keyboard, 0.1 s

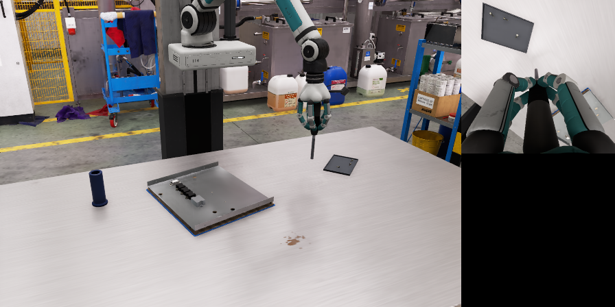R 287 470 1299, 6 99 -9, -89 1 -45, 21, tips 0 -21 146, 16 -10 146, 13 11 146, -6 17 144, -19 -1 145. Base. Camera 650, 0 40 91, 100 0 0

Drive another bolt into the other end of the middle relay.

> d20 f6 w6 q2 z4
